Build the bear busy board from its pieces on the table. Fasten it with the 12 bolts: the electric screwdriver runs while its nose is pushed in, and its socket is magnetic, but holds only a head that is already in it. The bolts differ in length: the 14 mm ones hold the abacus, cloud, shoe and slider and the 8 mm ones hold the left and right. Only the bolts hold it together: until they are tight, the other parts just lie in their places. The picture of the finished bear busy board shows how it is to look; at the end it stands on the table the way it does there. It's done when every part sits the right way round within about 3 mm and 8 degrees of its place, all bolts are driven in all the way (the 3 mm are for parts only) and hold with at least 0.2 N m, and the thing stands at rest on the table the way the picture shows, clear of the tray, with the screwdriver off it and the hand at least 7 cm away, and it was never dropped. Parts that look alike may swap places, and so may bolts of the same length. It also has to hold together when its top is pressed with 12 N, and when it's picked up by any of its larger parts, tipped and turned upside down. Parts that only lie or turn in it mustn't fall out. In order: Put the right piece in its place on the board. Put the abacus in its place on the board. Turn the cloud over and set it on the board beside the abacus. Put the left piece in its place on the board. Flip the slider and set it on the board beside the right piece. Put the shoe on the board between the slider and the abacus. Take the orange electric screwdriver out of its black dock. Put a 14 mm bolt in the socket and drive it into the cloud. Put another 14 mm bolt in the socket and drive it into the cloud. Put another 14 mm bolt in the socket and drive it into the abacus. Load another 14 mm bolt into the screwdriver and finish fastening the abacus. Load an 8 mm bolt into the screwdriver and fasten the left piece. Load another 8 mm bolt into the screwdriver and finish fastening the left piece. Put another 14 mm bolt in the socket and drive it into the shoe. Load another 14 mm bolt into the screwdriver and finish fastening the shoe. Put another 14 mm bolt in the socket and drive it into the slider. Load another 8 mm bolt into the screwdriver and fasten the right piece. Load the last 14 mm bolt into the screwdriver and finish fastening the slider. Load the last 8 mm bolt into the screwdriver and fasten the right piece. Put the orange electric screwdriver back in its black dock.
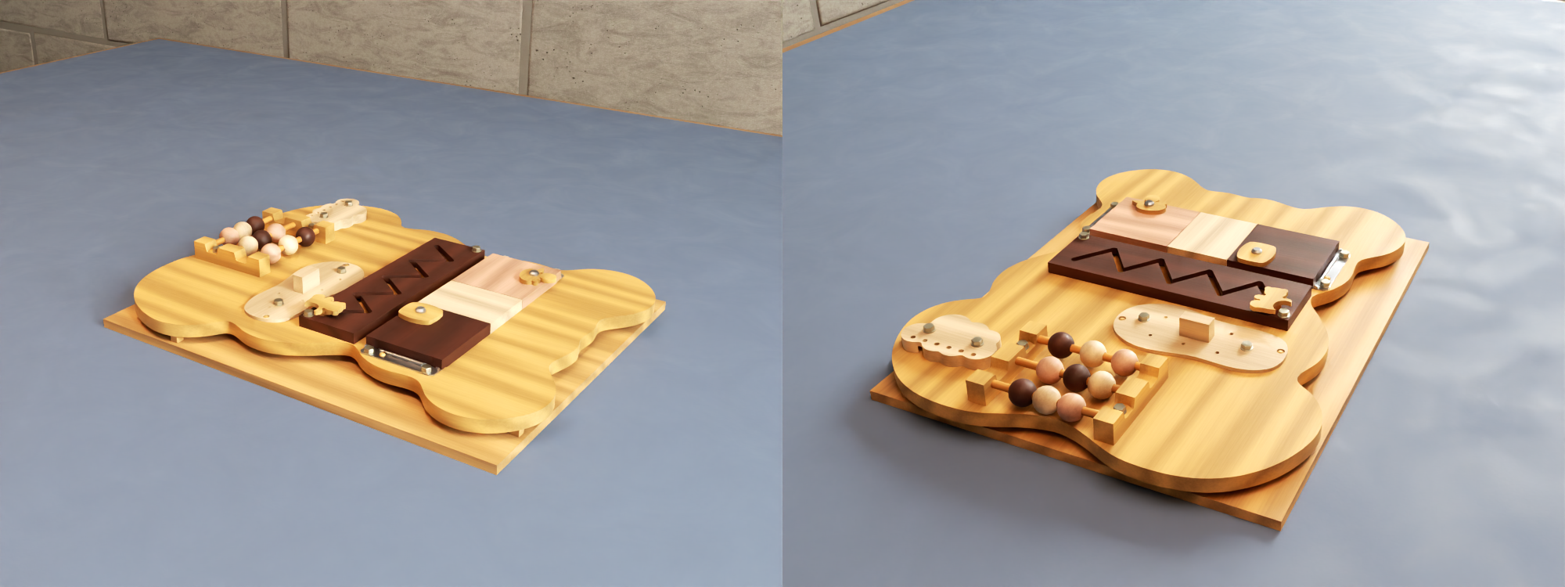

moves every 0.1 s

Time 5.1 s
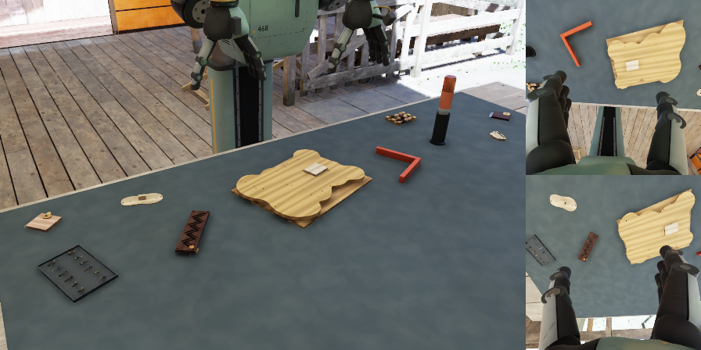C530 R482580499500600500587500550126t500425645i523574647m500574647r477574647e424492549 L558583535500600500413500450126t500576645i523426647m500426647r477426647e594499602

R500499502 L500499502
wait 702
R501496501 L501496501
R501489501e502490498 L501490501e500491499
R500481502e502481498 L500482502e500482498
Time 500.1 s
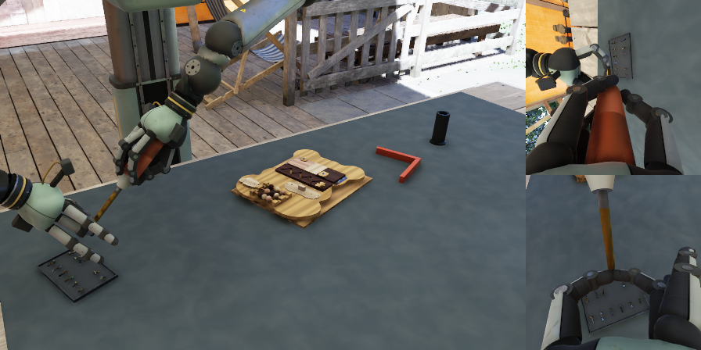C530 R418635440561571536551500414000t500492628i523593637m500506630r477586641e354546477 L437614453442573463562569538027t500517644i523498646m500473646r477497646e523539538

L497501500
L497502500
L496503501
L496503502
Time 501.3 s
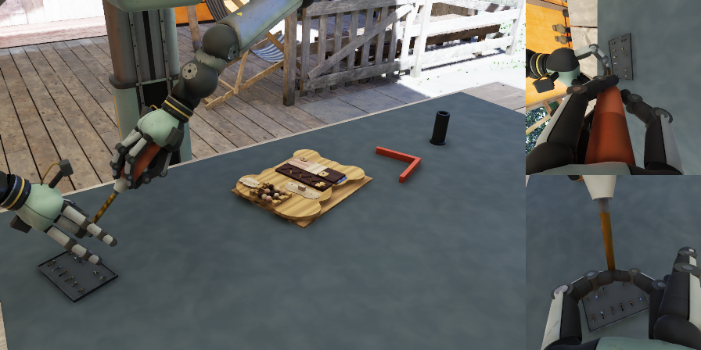C530 R417636440561571536551500414000t500493627i523593637m500505630r477586641e354546477 L436615452442573463562569538027t500517644i523498646m500473646r477497646e521540538

hold
L499500502
L501499502
L502498502
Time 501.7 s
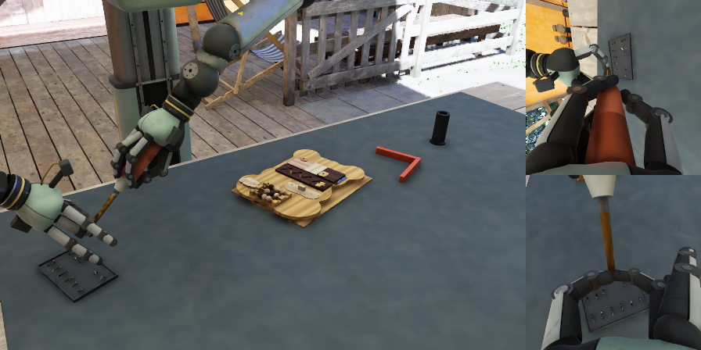C530 R417635440561571536551500414000t500493627i523593637m500505630r477586641e354546477 L436615453442573463562569538027t500517644i523498646m500473646r477497646e522539538

L503497503
L502497503
hold
L500498502
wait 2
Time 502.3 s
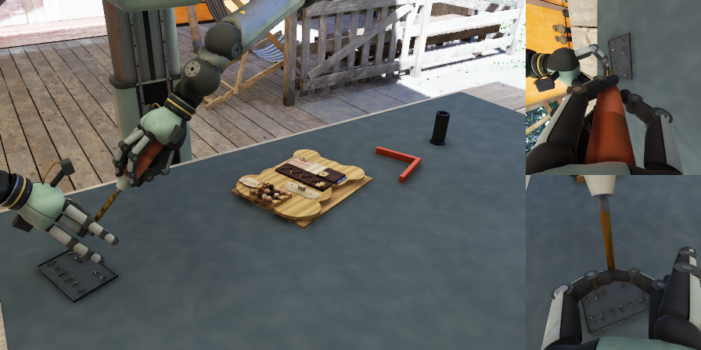C530 R418635441561571536551500414000t500493627i523593637m500505630r477586641e354546477 L437614453442573463562569538027t500517644i523498646m500473646r477497646e523539538

Rt500503498
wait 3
Rt500502499i500499500r500499501
R500499502m500498499
R499500502i500501499r500501500
R498501502t500501499i500498501r500502498
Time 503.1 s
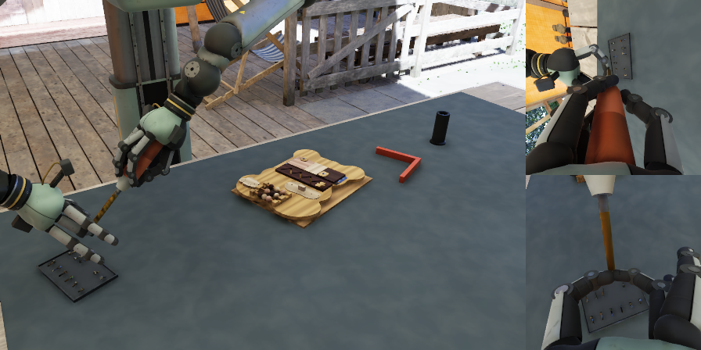C530 R418635440561571536551500414000t500493627i523592637m500505630r477586642e354546477 L437614453442573463562569538027t500517644i523498646m500473646r477497646e522539538

R497502501i500497502r500503498
R497503500t500500501i500497502r500504497e509499496
R497503500i500499500
R498502500i500501499r500503498
